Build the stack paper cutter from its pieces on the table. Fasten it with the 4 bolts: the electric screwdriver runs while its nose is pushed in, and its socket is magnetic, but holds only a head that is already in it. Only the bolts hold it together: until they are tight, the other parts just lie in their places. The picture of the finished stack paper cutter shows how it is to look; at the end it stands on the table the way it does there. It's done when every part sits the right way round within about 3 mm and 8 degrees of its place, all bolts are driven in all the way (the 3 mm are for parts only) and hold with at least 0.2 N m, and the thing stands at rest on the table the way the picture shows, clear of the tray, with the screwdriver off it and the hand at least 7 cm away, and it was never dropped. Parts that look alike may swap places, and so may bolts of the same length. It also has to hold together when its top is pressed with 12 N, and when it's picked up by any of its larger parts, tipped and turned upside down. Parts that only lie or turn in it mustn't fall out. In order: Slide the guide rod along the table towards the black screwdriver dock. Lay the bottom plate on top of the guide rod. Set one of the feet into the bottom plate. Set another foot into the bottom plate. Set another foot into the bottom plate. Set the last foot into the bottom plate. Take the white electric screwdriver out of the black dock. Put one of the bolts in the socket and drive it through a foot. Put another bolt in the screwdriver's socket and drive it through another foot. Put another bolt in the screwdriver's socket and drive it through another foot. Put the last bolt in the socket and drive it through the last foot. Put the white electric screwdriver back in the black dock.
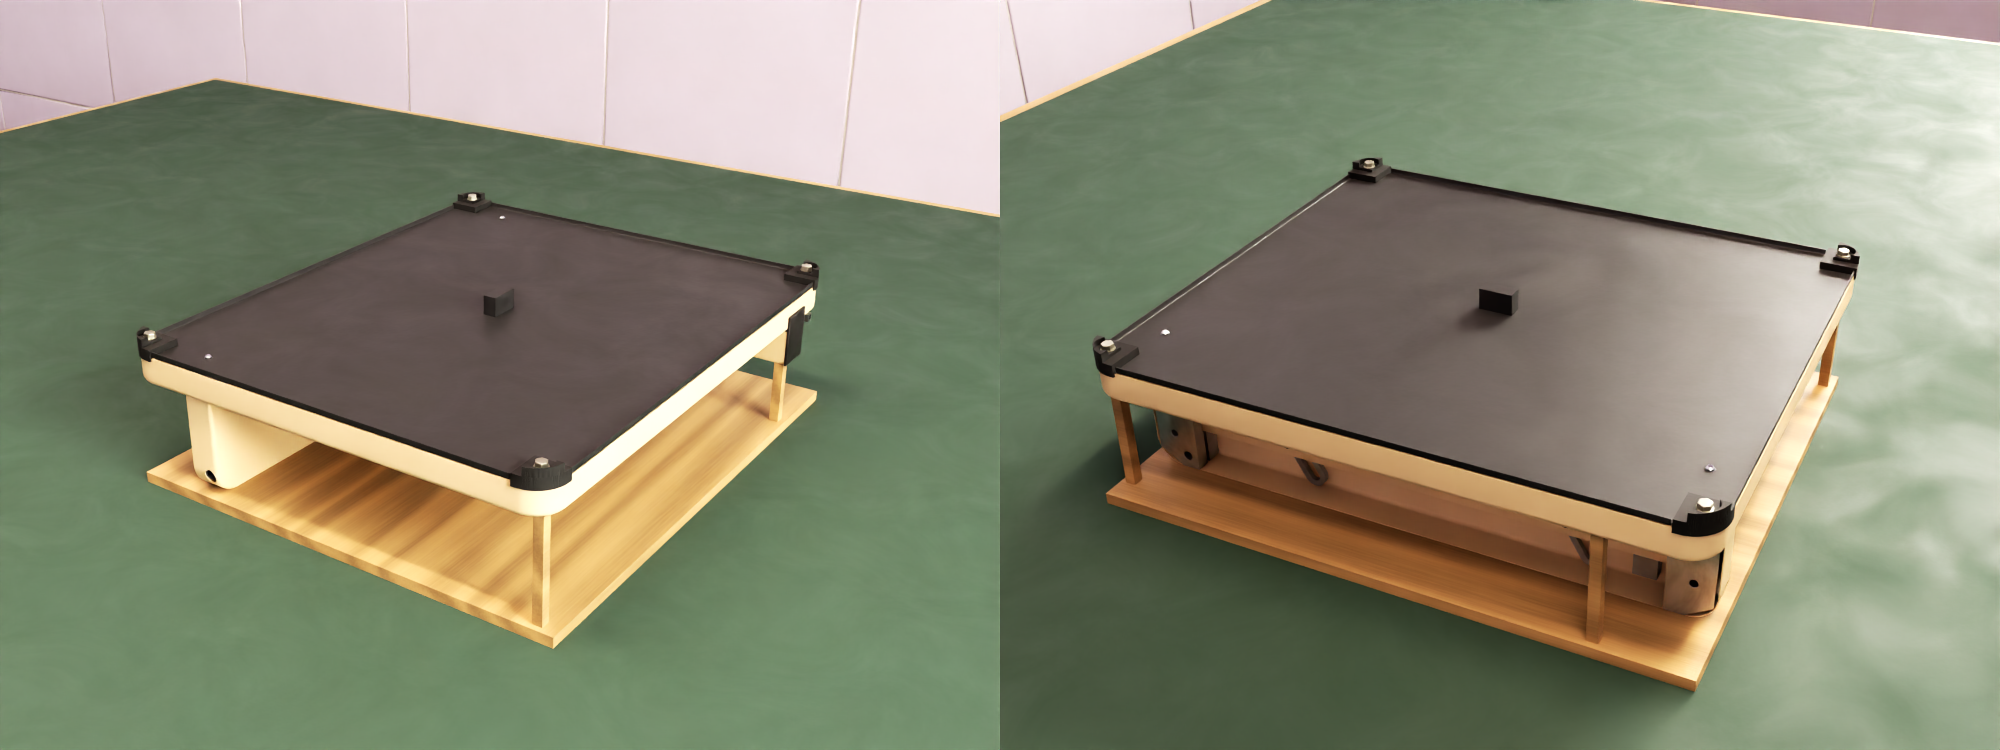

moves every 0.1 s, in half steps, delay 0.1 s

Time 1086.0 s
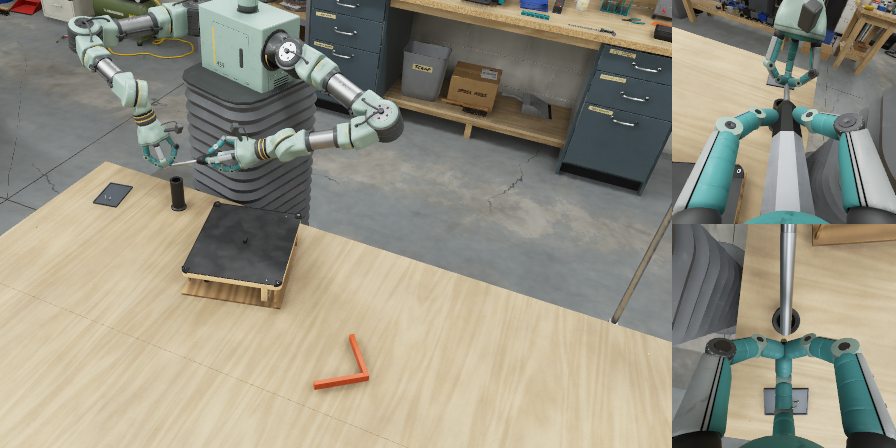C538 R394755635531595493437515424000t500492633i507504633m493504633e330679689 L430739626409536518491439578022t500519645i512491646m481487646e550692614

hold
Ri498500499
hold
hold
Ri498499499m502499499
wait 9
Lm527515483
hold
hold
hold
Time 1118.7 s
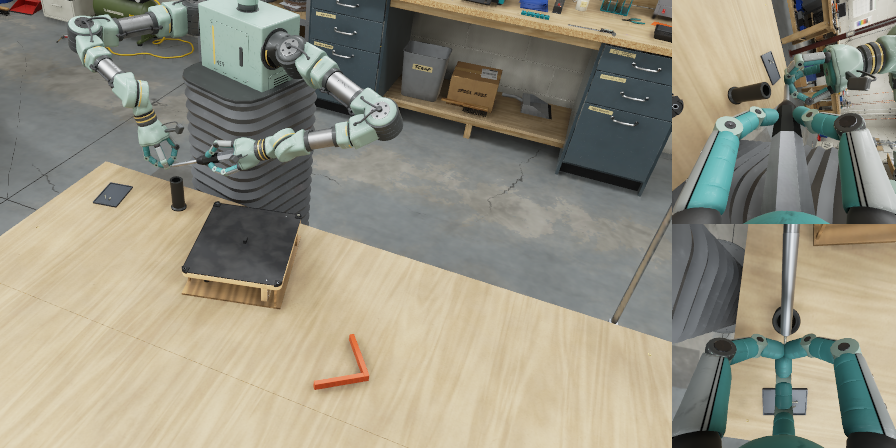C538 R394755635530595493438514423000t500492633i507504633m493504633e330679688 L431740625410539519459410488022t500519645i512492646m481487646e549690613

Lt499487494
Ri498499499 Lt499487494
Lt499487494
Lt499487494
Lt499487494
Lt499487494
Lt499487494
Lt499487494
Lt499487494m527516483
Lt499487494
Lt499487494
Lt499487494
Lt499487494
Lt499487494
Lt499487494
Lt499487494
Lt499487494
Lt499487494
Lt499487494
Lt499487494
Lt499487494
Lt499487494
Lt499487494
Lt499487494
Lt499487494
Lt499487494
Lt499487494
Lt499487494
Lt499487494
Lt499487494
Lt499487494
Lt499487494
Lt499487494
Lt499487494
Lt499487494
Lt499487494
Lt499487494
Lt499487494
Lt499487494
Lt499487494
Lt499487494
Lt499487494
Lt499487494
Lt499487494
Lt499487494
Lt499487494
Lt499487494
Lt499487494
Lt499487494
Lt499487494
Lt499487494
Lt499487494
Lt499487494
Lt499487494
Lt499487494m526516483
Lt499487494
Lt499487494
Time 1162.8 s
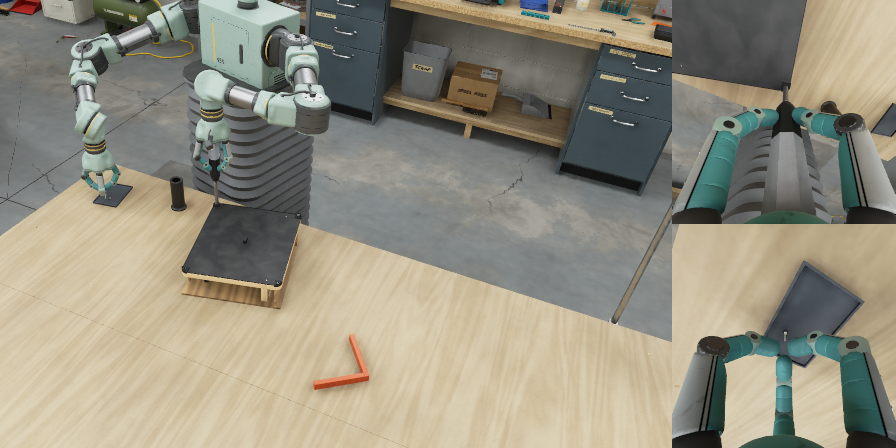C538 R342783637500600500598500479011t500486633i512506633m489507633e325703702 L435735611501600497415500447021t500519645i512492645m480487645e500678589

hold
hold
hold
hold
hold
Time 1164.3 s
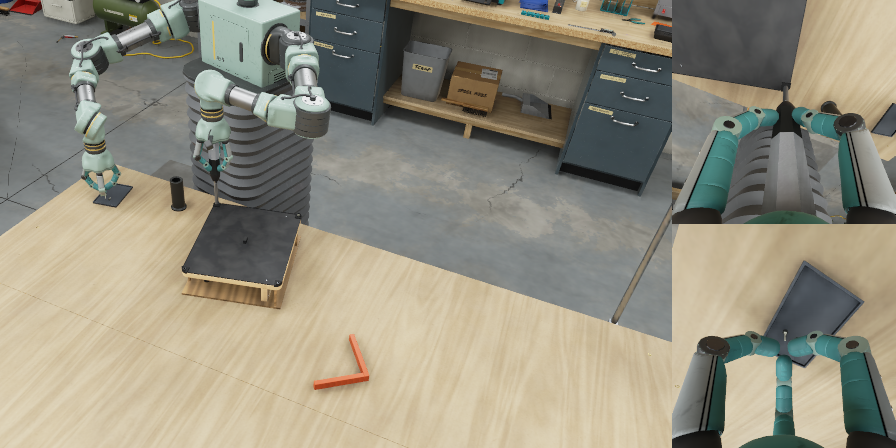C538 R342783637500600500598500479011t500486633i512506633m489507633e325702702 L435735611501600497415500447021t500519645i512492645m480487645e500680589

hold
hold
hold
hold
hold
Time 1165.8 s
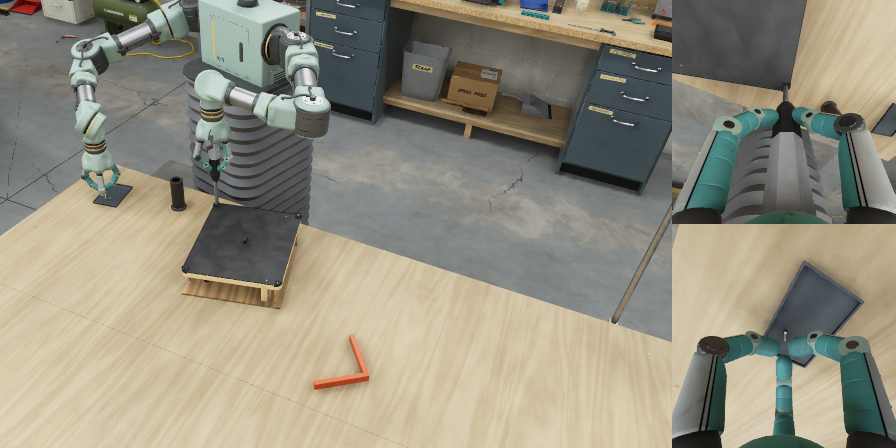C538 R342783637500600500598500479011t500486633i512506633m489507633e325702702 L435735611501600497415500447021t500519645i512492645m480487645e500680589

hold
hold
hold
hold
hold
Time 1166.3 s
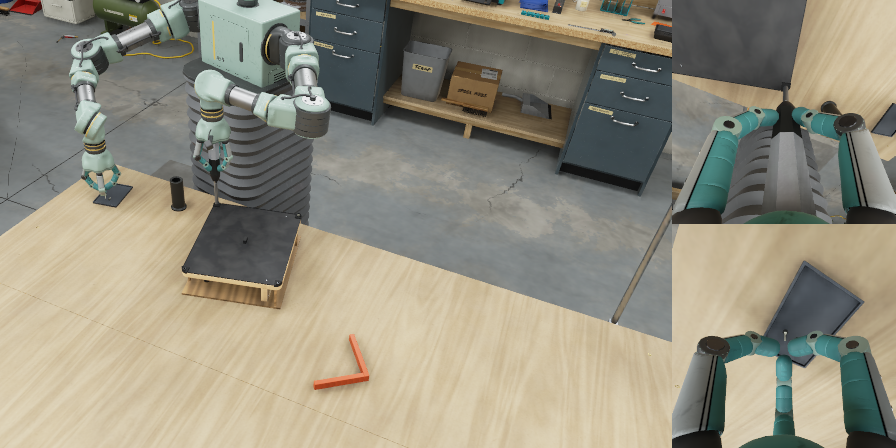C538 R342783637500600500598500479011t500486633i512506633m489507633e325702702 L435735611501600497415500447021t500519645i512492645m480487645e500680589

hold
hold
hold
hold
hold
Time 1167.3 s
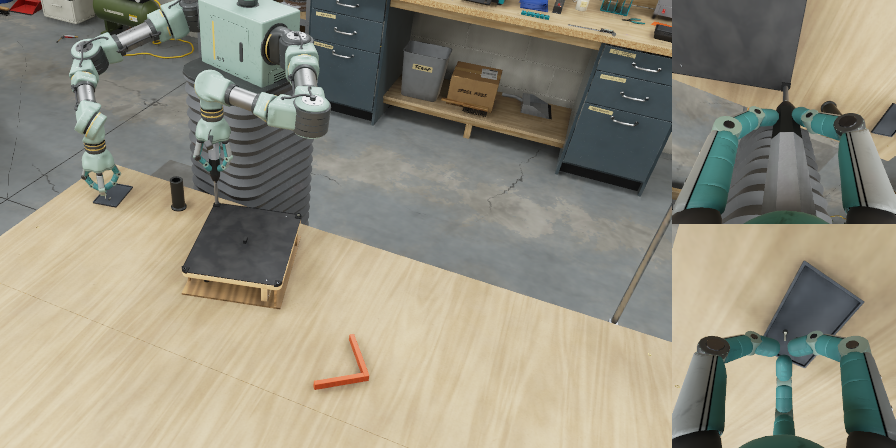C538 R342783637500600500598500479011t500486633i512506633m489507633e325702702 L435735611501600497415500447021t500519645i512492645m480487645e500680589

L503512501t500501500i501500500m499500500
L503506501t500502500i502499500m498499500
L505504502t500504500i503499500m497499500
L504502505t500507500i507496500m495498500
L504500505t500507501i511494501m494497501
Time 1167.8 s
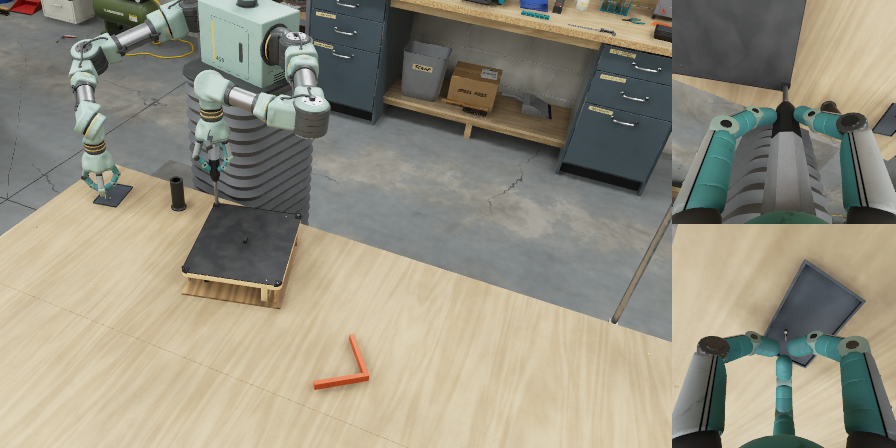C538 R342783637500600500598500479011t500486633i512506633m489507633e325702702 L435735610501600498415500447028t500522645i515490645m477486646e500680589

L504504505i509495501m496499501
L503510503m500501501
L503518503t500502501
hold
L503510501i501500500
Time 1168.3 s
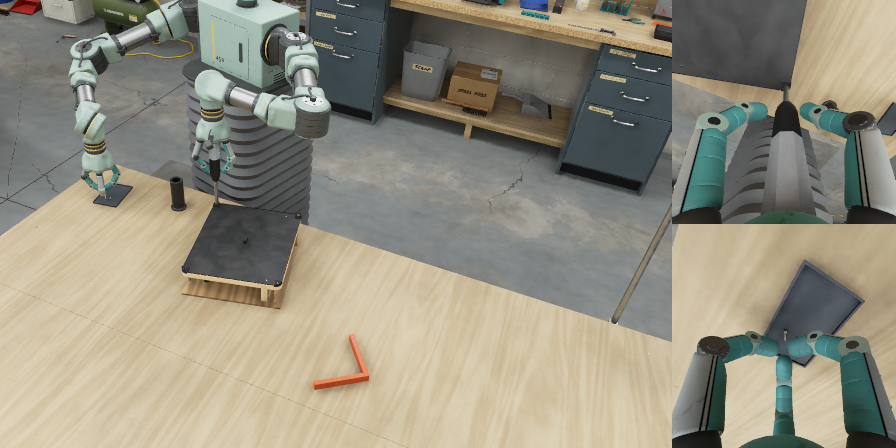C538 R342783637500600500598500479011t500486633i512506633m489507633e325702702 L435735610501600498415500447042t500529646i525485646m474485647e501680589

L503504501
L503502501
L503500501t500495500i496503500m505503500
hold
Lt500495500m505503500
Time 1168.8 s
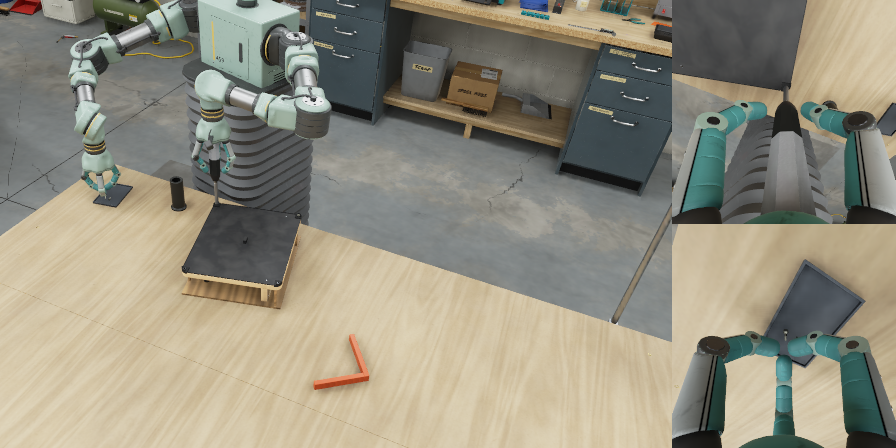C538 R342783637500600500598500479011t500486633i512506633m489507633e325702702 L435735610501600498415500447039t500527647i524486647m476486647e501680589

L502502504t500495500i496503500m501501500
L502500504t500495500i496502500
Lt500495500i496502500
Lt500495500i496502500
L502500504t500501500i496503500m501500499
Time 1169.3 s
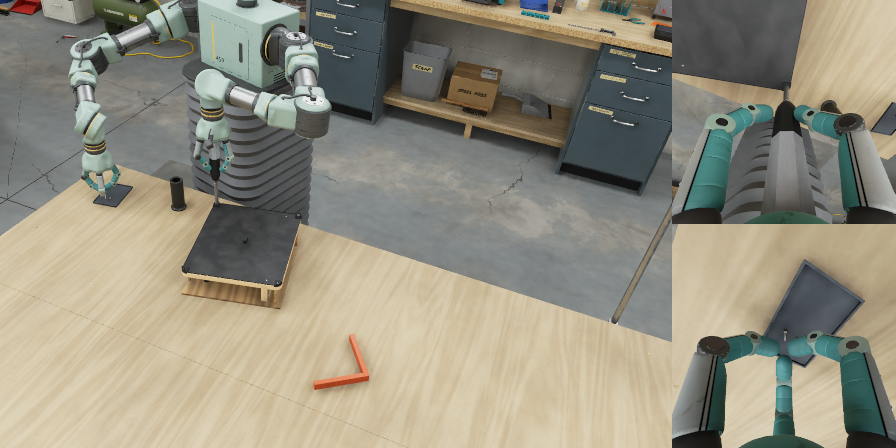C538 R342783637500600500598500479011t500486633i512506633m489507633e325702702 L435734610501600498415500447029t500521647i518489647m478487647e501679589

Lt500501499i496503500
Li496503500
Li495502500
Li498501500
Lt500494498i492504496m509505497
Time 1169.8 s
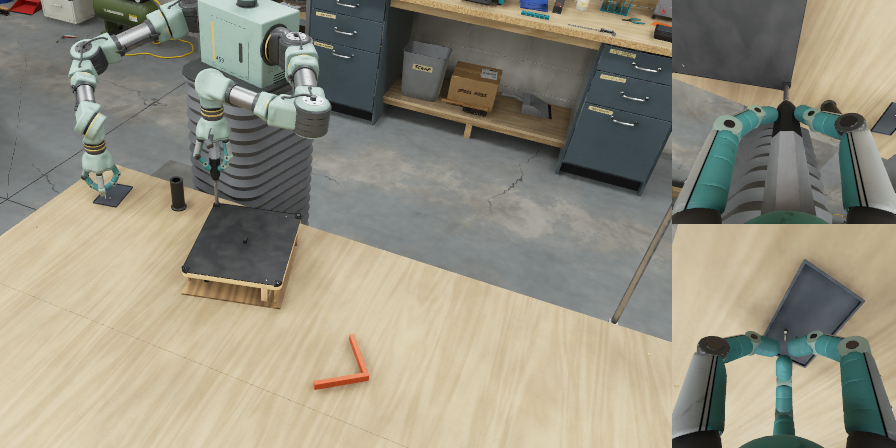C538 R342783637500600500598500479011t500486633i512506633m489507633e325702702 L435734610501600498415500447026t500522646i514492647m478487647e500679589

Lt500486494i483510489m518511491
Lt500480490i475514482m526515485
hold
hold
hold
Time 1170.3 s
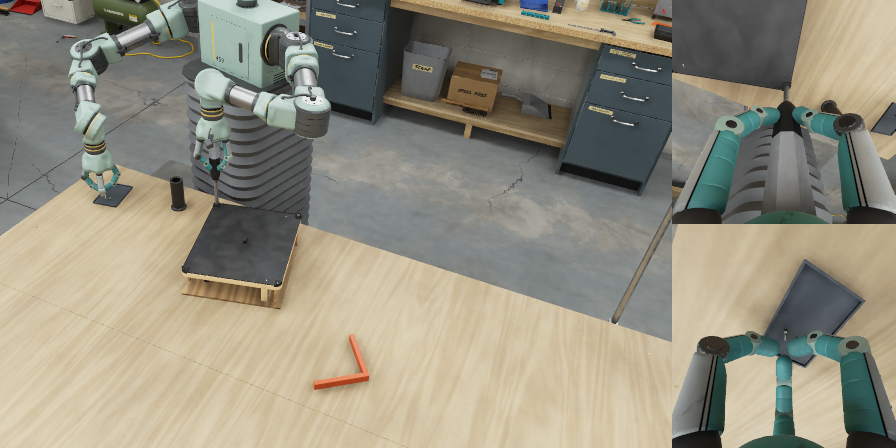C538 R342783637500600500598500479011t500486633i512506633m489507633e325702702 L435734610501600498415500447022t500519645i512494646m480488646e500679589

L502500504
L502490504i476512483
L502478504
L502462504
L500444504
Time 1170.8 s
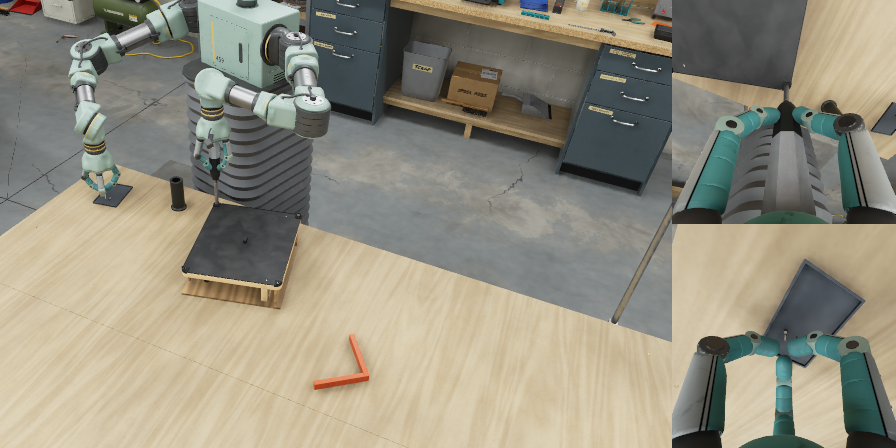C538 R342783637500600500598500479011t500486633i512506633m489507633e325702702 L435733610502600498415500447022t500519645i512494646m479488646e500678589

L500442504
L497452503
L499468503
hold
hold
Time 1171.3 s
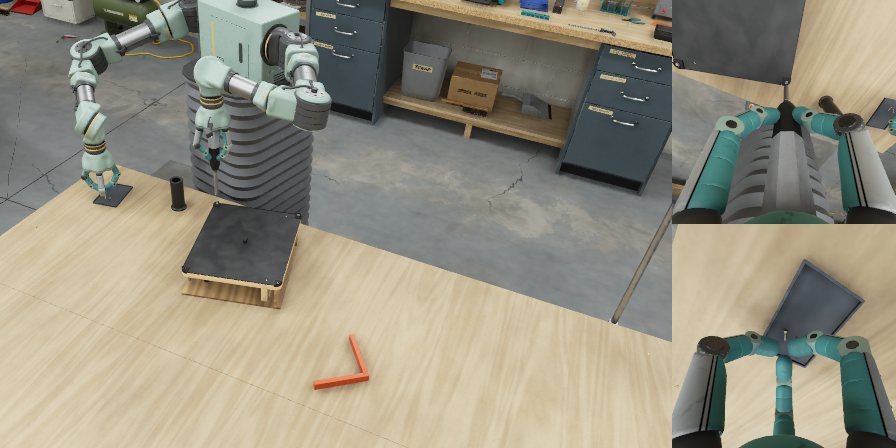C538 R342783637500600500598500479011t500486633i512506633m489507633e325702702 L435725611502600498415500447022t500519645i512494646m479488646e500674589

Lm525514485
hold
hold
Li476511484
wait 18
Li476510484
hold
Lm526514485
hold
hold
hold
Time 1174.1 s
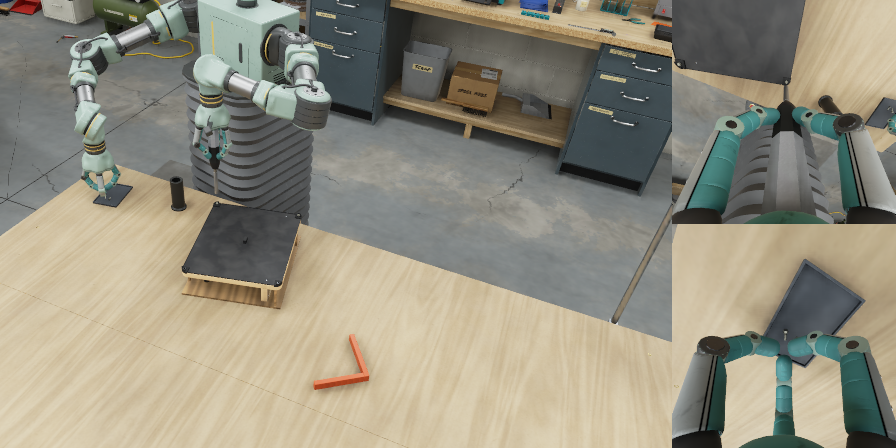C538 R342783637500600500598500479011t500486633i512506633m489507633e325702702 L435725610502600498415500447022t500519645i512493646m480488646e500673589

hold
hold
hold
Lm526514484
hold
hold
hold
hold
hold
hold
hold
hold
hold
hold
hold
hold
hold
hold
hold
hold
Li476510485
hold
hold
hold
hold
Li476509484
hold
hold
hold
hold
hold
hold
hold
hold
hold
hold
Li476509485
hold
hold
Lm527514484
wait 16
Lm527514483
hold
hold
hold
hold
hold
hold
hold
hold
hold
hold
hold
hold
Li476508485
hold
hold
Lt501483492
hold
hold
hold
hold
hold
Lt501484491
Lt501484491
hold
Lt501484491
Lt501484491
Lt501484491
Lt501484491
hold
Lt501484492
Lt501484492
Lt501484492
Lt501484491
Lt501483491
Lt501483491
Lt501484491
Lt501484491
Lt501484492
Lt501484492
Lt501484492
Lt501484492
Lt501484492
Lt501484492
Lt501484492
Lt501484491
Lt501484491
Lt501484492
Lt501484492
Lt501484492
Lt501484492
Lt501484492
Lt501484491
Lt501484491
Lt501484491
Lt501484492
Lt501484492
Lt501484492
Lt501484492
Lt501484491
Lt501484491
Lt501484491
Lt501484492
Lt501484492
Lt501484492
Lt501484492
Lt501484491
Lt501484491m527515482
Lt501484491
Lt501484492
Lt501484492
Lt501484492
Lt501484492
Lt501484492
Lt501484492
Lt501484492
Lt501484492
Lt501484492
Lt501484492
Lt501484492
Lt501484492
Lt501484492i475508485
Lt501484492
Lt501484492
Lt501484492
Lt501484492
Lt501484492
Lt501484492
Lt501484492
Lt501484492
Lt501484492
Lt501484492
Lt501484492
Lt501484492
Lt501484492
Lt501484492
Lt501484492
Lt501484492
Lt501484492
Lt501484492
Lt501484492
Lt501484492m528514482
Lt501484492
Lt501484492
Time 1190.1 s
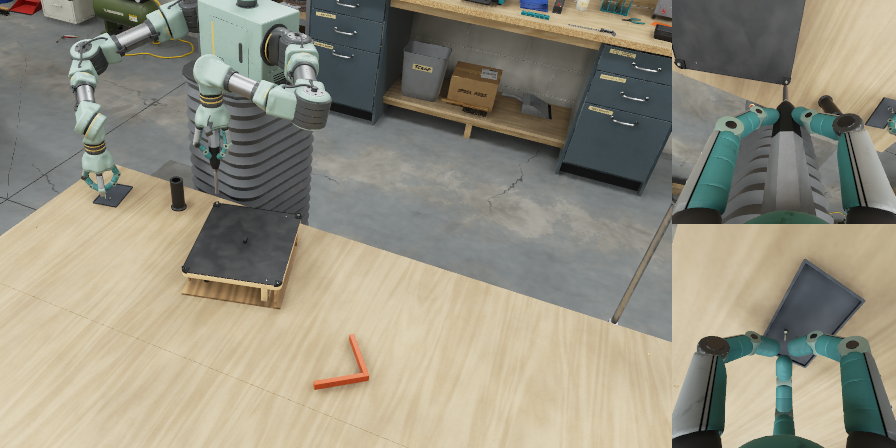C538 R342783637500600500598500479011t500486633i512506633m489507633e325702702 L435725610502600498415500447022t500518645i512492646m480487646e500673589

Lt501484492
Lt501484492
Lt501484492
Lt501484492
Lt501484492
Lt501484492
Lt501484492
Lt501484492
Lt501484492
Lt501484492
Lt501484492
Lt501484492
Lt501484492m527515482
Lt501484492
Lt501484492
Lt501484492
Lt501484492
Lt501484492
Lt501484492
Lt501484492
Lt501484492
Lt501484492m528515482
Lt501484492
Lt501484492
Lt501484492
Lt501485492
Lt501485492
Lt501484492
Lt501484492
Lt501485492
Lt501485492
Lt501485492
Lt501485492
Lt501485492
Lt501485492
Lt501485492
Lt501485492
Lt501485492
Lt501485492
Lt501485492
Lt501485492
Lt501485492
Lt501485492
Lt501485492
Lt501485492
Lt501485492
Lt501485492
Lt501485492m528515481
R501500502500504500500 Lt501485492
R501506502500508500500 Lt501485493
R503512501500512500500 Lt501485493
R503516501498516501500 Lt501485493
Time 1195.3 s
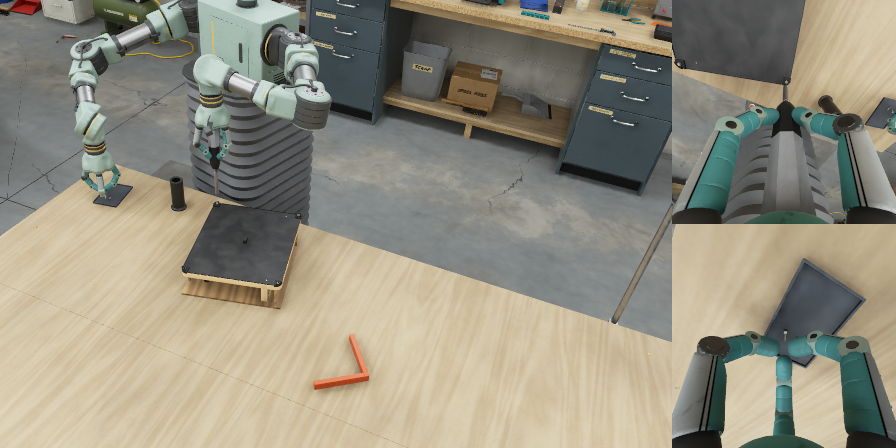C538 R342784637500600500597500476011t500486633i512506633m489507633e326703702 L435725610502600498415500447022t500518646i512493646m480487646e500673589

R503520501498518501500 Lt501485492
R503522501497518499500 Lt501485492
R503522501499514498500 Lt501485492
R503520501 Lt501485493
R503516501500504500500 Lt501485493
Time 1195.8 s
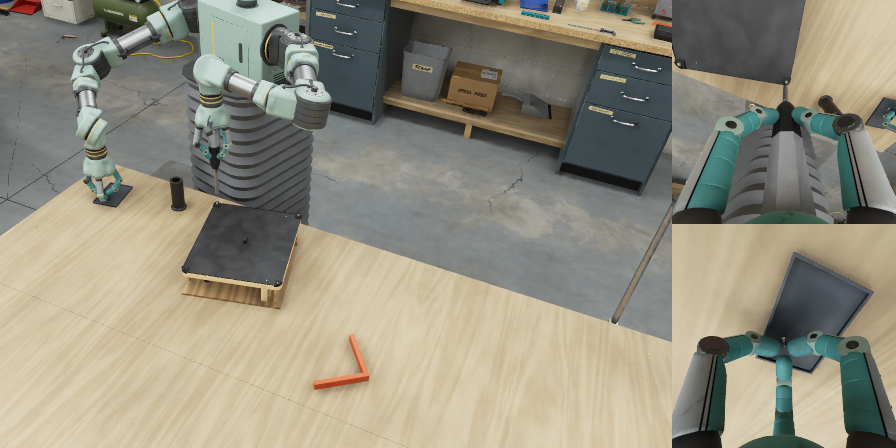C538 R343788637500600500594500466011t500486633i512506633m489507633e327707702 L435725610502600498415500447022t500518646i512493646m480487646e500673589

Lt501485493
Lt501485492
Rt500502500i498500500m502499500 Lt501485492
Rt500505500i496498501m505497500 Lt502485492
Rt500505500 Lt502485492
Rt500505500i496498501m505497500 Lt502485493
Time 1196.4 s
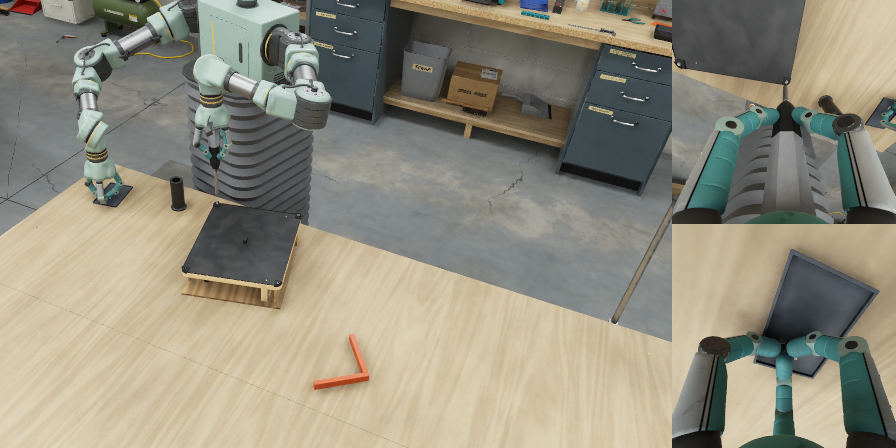C538 R343790636500600500594500465005t500489633i509505632m491505633e327707702 L435725611502600498415500447022t500518646i512493646m480487646e500673589

Rt500505500i495498500m505497499 Lt502485493
R502490504t500501499i498499498m502499498 Lt502485493
R502478504t500503497i495497496m505497496 Lt502485492
R502462504t500504496i495497495m506496495 Lt502485492
R501446502t500504497 Lt502485492
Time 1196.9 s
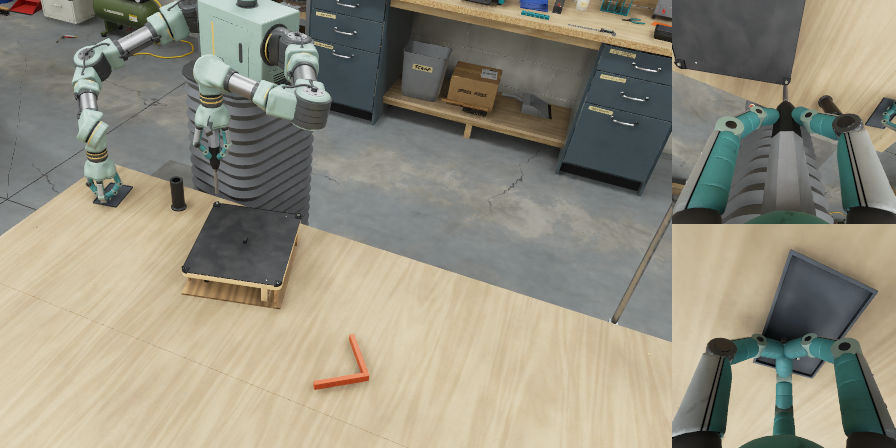C538 R343789637500600500594500465000t500492633i507504633m494504633e327706702 L435725610502600498415500447022t500518646i512493646m480487646e500673589

R501442502 Lt502485492
R501446502 Lt502485493
R499460503 Lt502485493
Lt502485492
Lt502485492
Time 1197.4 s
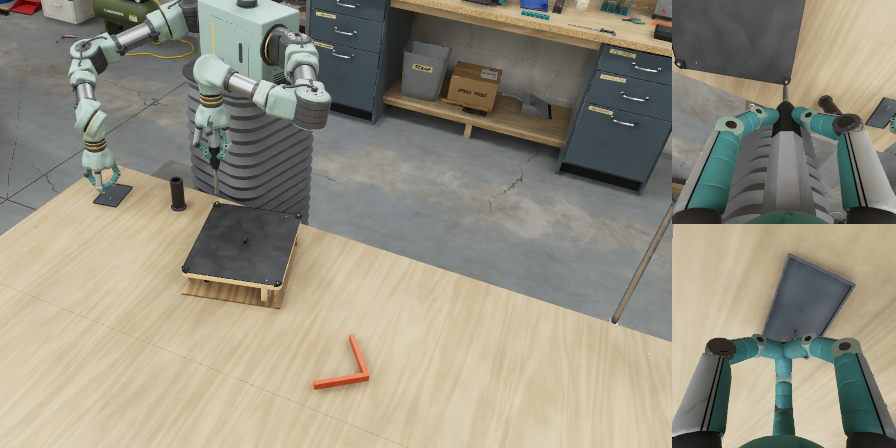C538 R343780636500600500594500465000t500492633i507504633m494503633e325701702 L435725610502600498415500447022t500518646i512493646m480487646e500673589

Lt502485492
R501496502 Lt502485492
Lt502485493
Lt502485493
Lt502485492
Lt502485492
Lt502485492
Lt502485492
Lt502485493
Lt502485493
Lt502485492
Lt502485492
Lt502485492
Lt502485492
Lt502485492
Lt502485493
Lt502485493
Lt502485492
Lt502485492
Lt502485492i474507485
Lt502485492
Lt502485492
Lt502485492
Lt502485492
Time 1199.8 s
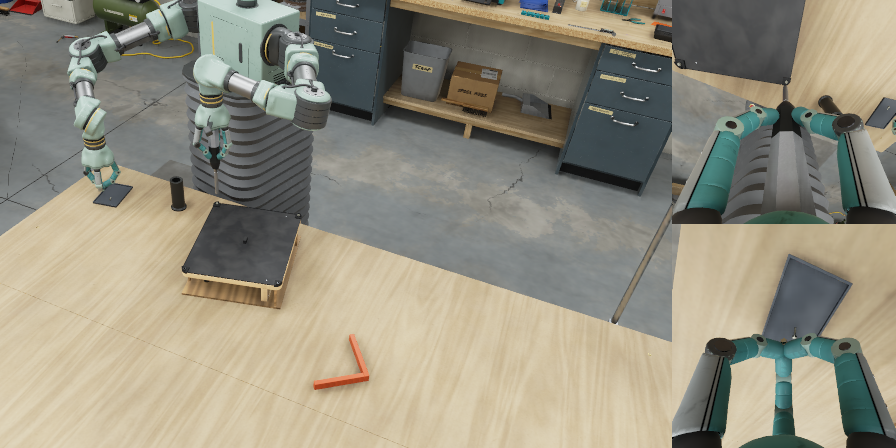C538 R343779636500600500594500465000t500492633i507504633m494503633e325701702 L435725610502600498415500447022t500518645i512492646m480487646e500673589

Lt502485492
Lt502485492
Lt502485492i474508484
Lt502485492
Lt502485492
Lt502485492
Lt502485492
Lt502485492
Lt502485492
Lt502485492
Lt502485492
Lt502485492
Lt502485492
Lt502485492
Lt502485492
Lt502485492
Lt502485492
Lt502485492
Lt502485492
Lt502485492
Lt502485492
Lt502485492
Lt502485492
Lt502485492
Lt502485492
Lt502485492
Lt502485492
Lt502485492
Lt502485492
R502494504497494499500 L498494501503500501500t502485492
R505488502495484498500 L494490496505498502500t502485492
R509480500492468497500 L490488492509496505500t502485492
R513476499487450495500 L486486489511496506500t502485492
R515476500480432496500 L483486488515494509500t502485492
R522478499476418496500 L478488486519492509500t502485492
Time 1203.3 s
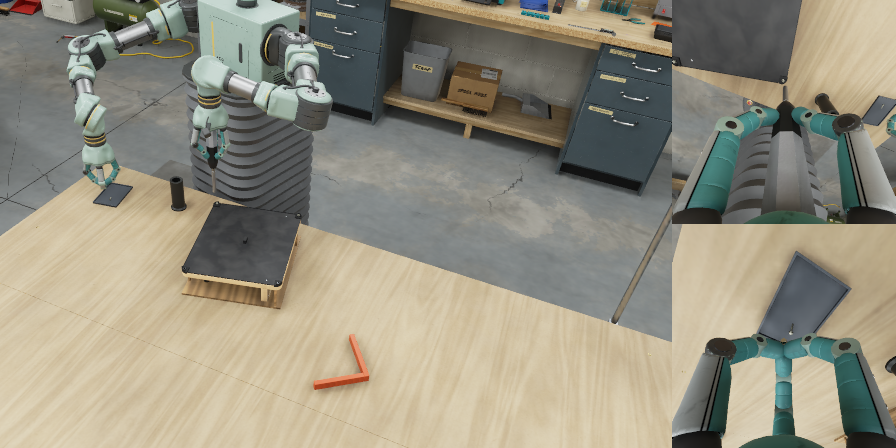C538 R345776636503600494599497487000t500492633i507504633m494503633e323699705 L433724609499600504416501446022t500518645i512492646m480487646e501674589

R526480499472410497500 L475492483522492510500t502485492
R530482499470406501500 L471498480525490511500t502485492i474509484
R534484497467404504500 L468504478527490512500t502485493m527515482
R537486498466404507500 L465506472530488513500t502485492
R539488498463404510500 L462508471533488514500t502485493
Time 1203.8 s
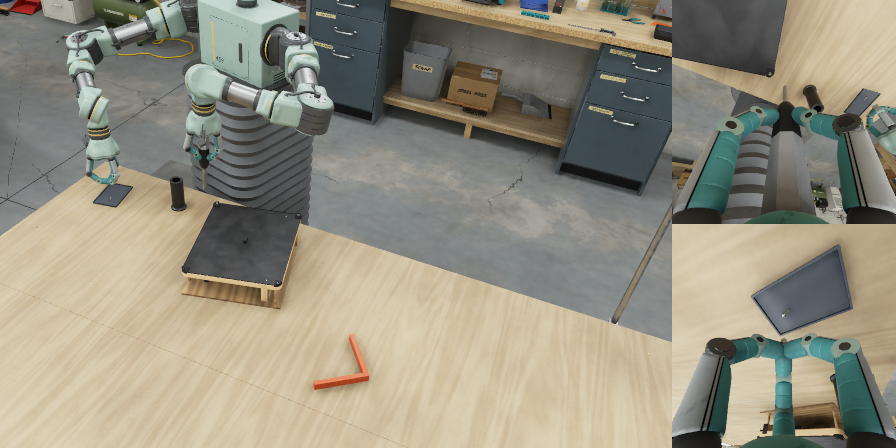C538 R350773635510597479589500546000t500492633i507504633m494503633e320699711 L427724605492598520419505441022t500518646i512492646m480487646e501678589

R539488498462406513500 L458510471533488514500t502485492
R538488496461406516500 L458512471533488514500t502485492
R537488494460408518500 L458514471532488512500t502485492
R537488494457408522500e493498519 L461514472534488511500t502485493
R535488495456410525500 L462516469534488511500t502485493
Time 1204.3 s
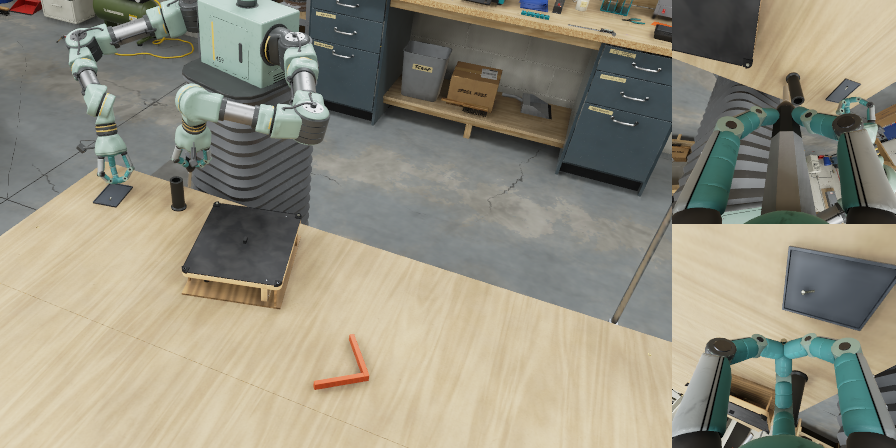C538 R357771633518591464546525586000t500492633i507504633m494503633e318699716 L419727600482590539423512437022t500518646i512492646m480487646e498685589

R535490495453412528500 L462518471534488511500t502485492
R535490495452414531500 L460518470533490509500t502485492
R536490497452416533500 L459520473533490509500t502485492
R536488497451418536500 L459522473533490509500t502485492
R539488498450420539500e497498508 L459524473535490508500t502485492
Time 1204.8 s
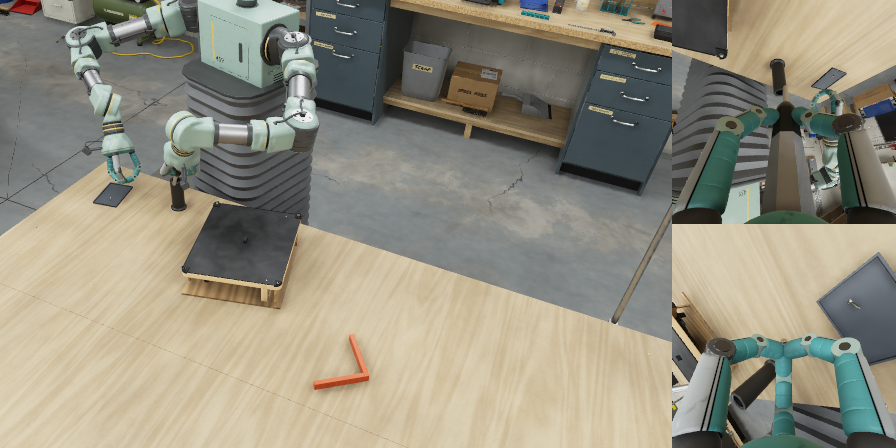C538 R364770631525582450487555583000t500492633i507504633m494503633e316699719 L411731594474578557427522436022t500518646i512492646m480487646e492691589

R539490498449422541500 L462524471535490508500t502485493
R536490497446424545500 L464524475535490508500t502485493
R536490497444426546500 L466522478532492507500t502485493
R536490497443430548500 L467522486531492505500t502485493
R536490497444432550500 L470520492528494504500t502485492
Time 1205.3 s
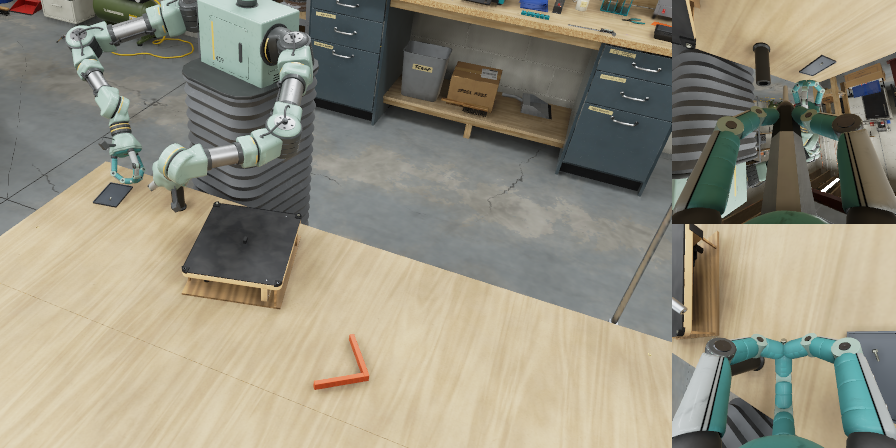C538 R371768629532571437437566542000t500492633i507504633m494503633e316700722 L404735589467562571429533438022t500518646i512492646m480487646e481696590

R535492495445436552500e508536512 L475516498527494505500t502485492
R535492495448442550500 L479514503521496503500t502485493
R531492497452452544500e511552519 L483512510517496503500t502485493
R527492496461464535500e513550518 L484510514512496501500t502485493
R521494497472476526500 L489506514507498501500t502485492
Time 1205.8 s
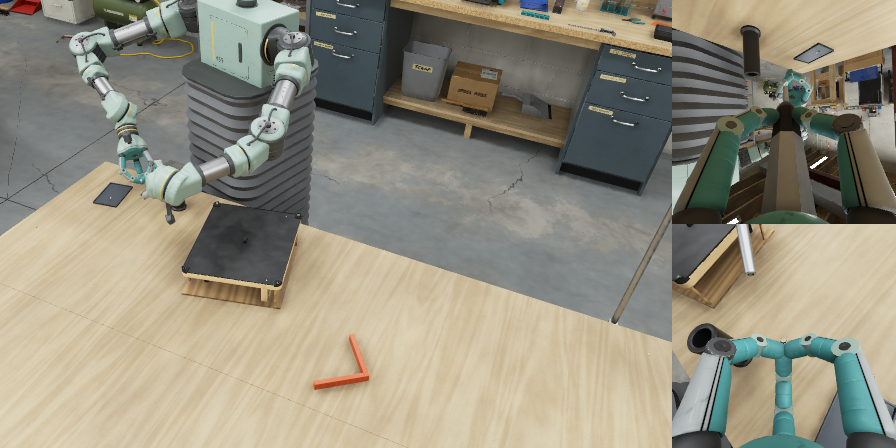C538 R377766628537559428412548494000t500492633i507504633m494503633e318707725 L399739589463550578430540441022t500518646i512492646m480487646e472700592

Lt502485492
L497498508t502485493
R503496501496498502500 Lt502485493
Lt502485493
Lt502485493
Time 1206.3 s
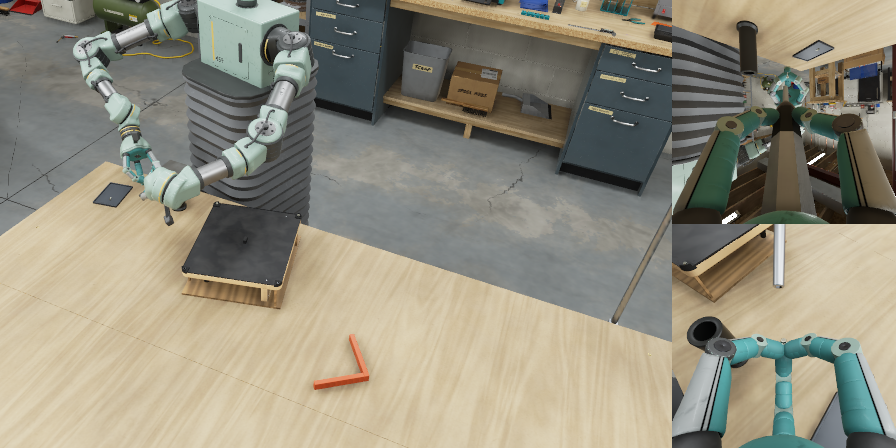C538 R378766627537556426410541486000t500492633i507504633m494503633e319710726 L398739590463549579430541442022t500518646i512492646m480487646e471700592

R502498504 Lt502485492
Lt502485492
Lt502485492m527514482
Lt502485493i475508485
Lt502485493
Lt502485492
Lt502485492
Lt502485492
Lt502485492
Lt502485493
Lt502485493
Lt502485492
Lt502485492
Lt502485492
Lt502485492
Lt502485492
Lt502485492
Lt502485492
Lt502485492
Lt502485492
Lt502485492
Lt502485492
Lt502485492
Lt502485492
Lt502485492
Lt502485492
Lt502485492
Lt502485492
Lt502485492
Lt502485492
Lt502485492
Lt502485492
Lt502485492
Lt502485492
Lt502485492
Lt502485492
Lt502485492
Lt502485492
Lt502485492
Lt502485492
Lt502485492
Lt502485492
Lt502485492
Lt502485492
Lt502485492
Lt502485492
Lt502485492
Lt502485492
Lt502485492
Lt502485492
Lt502485492
Lt502485492
Lt502485492
Lt502485492
Lt502485492
Lt502485492
Lt502485492
Lt502485492
Lt502485492
Lt502485492
Lt502485492
Lt502485492
Lt502485492
Lt502485492
Lt502485492
Lt502485492
Lt502485492
Lt502485492
Lt502485492
Lt502485492
Lt502485492
Lt502485492
Lt502485492
Lt502485492
Lt502485492
Lt502485492
Lt502485492
Lt502485492
Lt502485492
Lt502485492
Lt502485492
Lt502485492
Lt502485492
Lt502485492
Lt502485492
Lt502485492
Lt502485492
Lt502485492
Lt502485492
Lt502485492
Lt502485492
Lt502485492
Lt502485492
Lt502485492
Lt502485492
Lt502485492
Lt502485492
Lt502485492
Lt502485492
Lt502485492
Lt502485492
Lt502485492
Lt502485492
Lt502485492
Lt502485492
Lt502485492
Lt502485492
Lt502485492
Lt502485492
Lt502485492
Lt502485492
Lt502485492
Lt502485492
Lt502485492
Lt502485492
Lt502485492
Lt502485492
Lt502485492
Lt502485492
Lt502485492
Lt502485492
Lt502485492
Lt502485492
Lt502485492
Lt502485492
Lt502485492
Lt502485492
Lt502485492
Lt502485492
Lt502485492
Lt502485492
Lt502485492
Lt502485492
Lt502485492
Lt502485492
Lt502485492
Lt502485492
Lt502485492
Lt502485492
Lt502485492
Lt502485492
Lt502485492
Lt502485492
Lt502485492
Lt502485492
Lt502485492
Lt502485492
Lt502485492
Lt502485492
Lt502485492
Lt502485492
Lt502485492
Lt502485492
Lt502485492
Lt502485492
Lt502485492
Lt502485492
Lt502485492
Lt502485492
Lt502485492
Lt502485492
Lt502485492
Lt502485492
Lt502485492
Lt502485492
Lt502485492
Lt502485492
Lt502485492
Lt502485492
Lt502485492
Lt502485492
Lt502485492
Lt502485492
Lt502485492
Lt502485492
Lt502485492
Lt502485492
Lt502485492
Lt502485492
Lt502485492
Lt502485492
Lt502485492
Lt502485492
Lt502485492
Lt502485492
Lt502485492
Lt502485492
Lt502485492
Lt502485492
Lt502485492
Lt502485492
Lt502485492
Lt502485492
Lt502485492
Lt502485492
Lt502485492
Lt502485492
Lt502485492
Lt502485492
Lt502485492
R503496501 Lt502485492
R504494498503500503500e500494487 Lt502485492
R506490495509500505500 Lt502485492
R510484489514500507500e501472460 Lt502485492
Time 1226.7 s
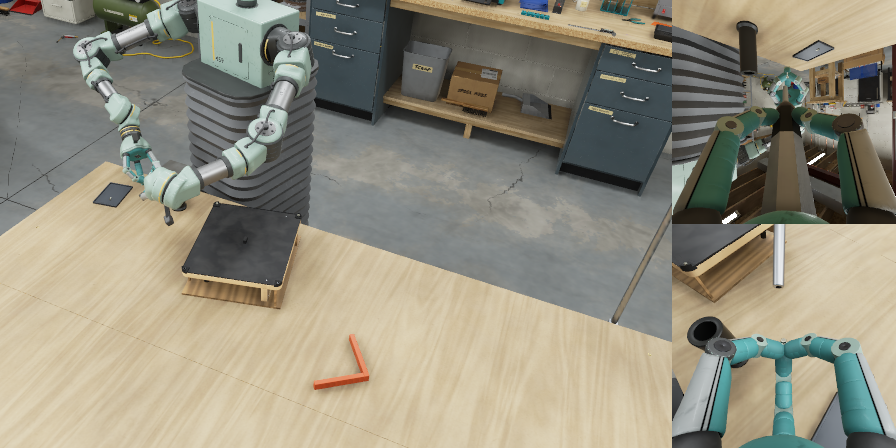C538 R378766627537557426410541486000t500492633i507504633m494503633e319710725 L398739590463549579430541441022t500518645i512492646m480487646e471701592

R512478488519500509500 Lt502485492
R513474485522500510500e503452439 Lt502485492
R515472484525500511500 L502496504t502485492
R515474484525500511500 Lt502485492
R517474484525500511500 Lt502485492
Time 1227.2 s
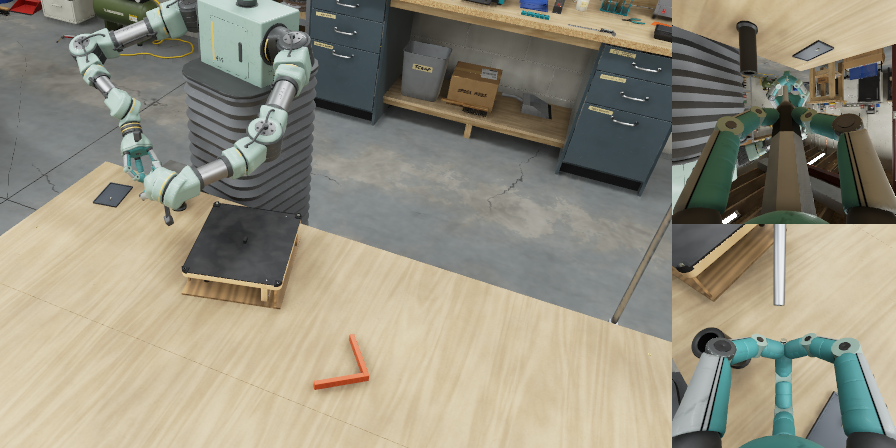C538 R380763624534567434408537491000t500492633i507504633m494503633e319702715 L398739590463549579430541441022t500518645i512492646m480487646e471700592

R515474484525502511500 Lt502485492
R514476487525502511500 Lt502485492
R511478491522502510500 Lt502485492
R507480492518500510500 Lt502485492
R505484497512500508500 Lt502485492
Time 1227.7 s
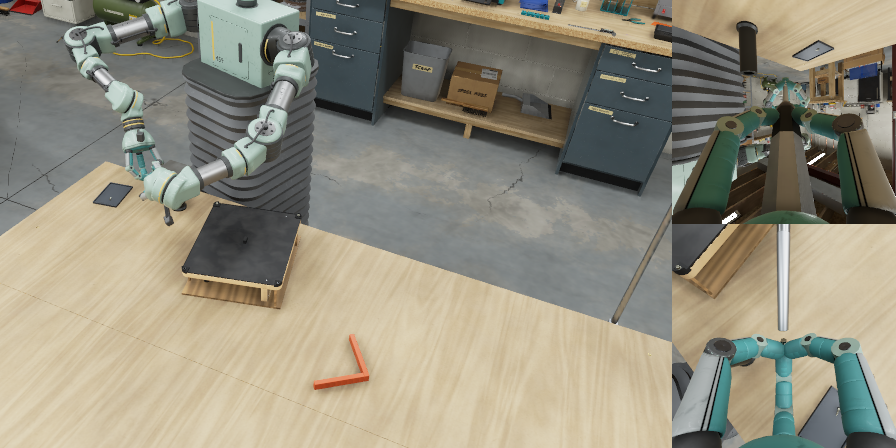C538 R382759621528579445405532497000t500492632i507504633m494503633e321691703 L398739590463549579430541442022t500518645i512492646m480487646e471700592

Lt502485492
Lt502485492
Lt502485492
Lt502485492
Lt502485492
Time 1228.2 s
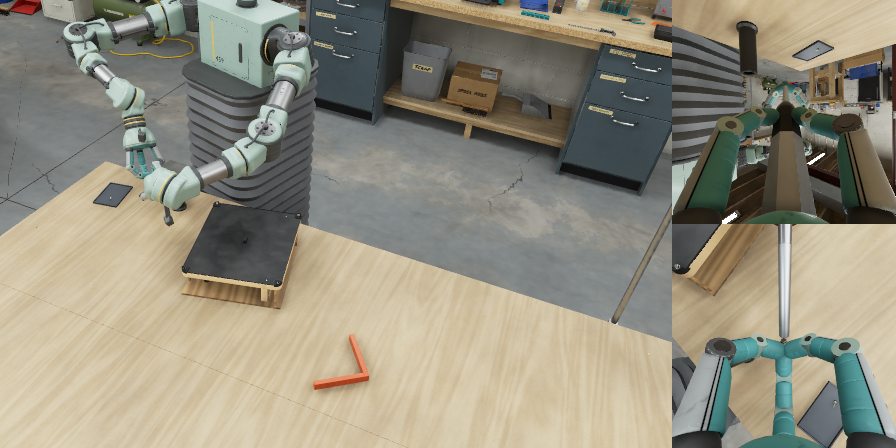C538 R383758621526582449405530499000t500492632i507504633m494503633e322688701 L398739590463549579430541442022t500518645i512492646m480487646e471700592

Lt502485492
Lt502485492
Lt502485492
Lt502485492
Lt502485492
Lt502485492
Lt502485492
Lt502485492
Lt502485492
Lt502485492
Lt502485492
Lt502485492
R500498500 Lt502485492
R501498497 Lt502485492
R503498497499500498500 Lt502485492
R504496498 Lt502485492
R504494500 Lt502485492
R504494500 Lt502485492
Lt502485492
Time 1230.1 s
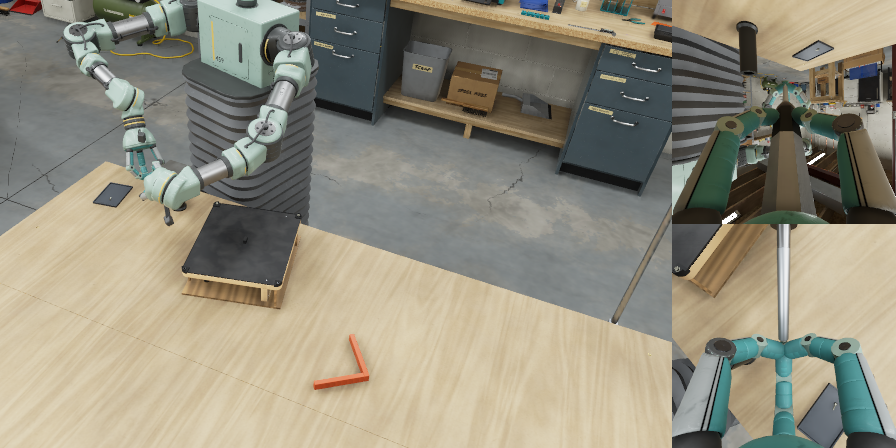C538 R383757620527581449405530499000t500492632i507504633m494503633e323689701 L398739590463549579430541442022t500518645i512492646m480487646e471700592

R501498502 Lt502485492
R500498500 Lt502485492
R503498501 Lt502485493
R504498500501500502500 Lt502485493
R504498500503500503500 Lt502485492
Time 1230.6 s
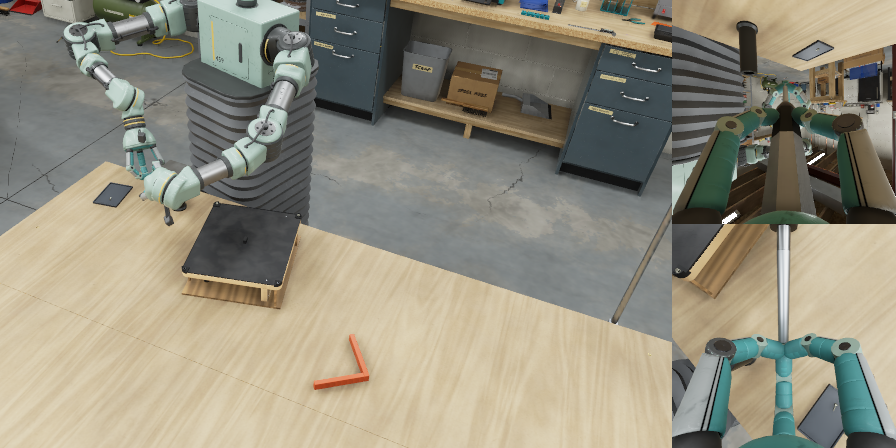C538 R383758620527581449405530499000t500492632i507504633m494503633e323689700 L398739590463549579430541442022t500518645i512492646m480487646e471700592

R504496500510500507500 Lt502485492
R503494503520500510500 Lt502485492i476508486
R503492503526500514500 Lt502485492
R503490503531500514500 Lt502485492
R503492501525500511500i494497496 Lt502485492i475508485
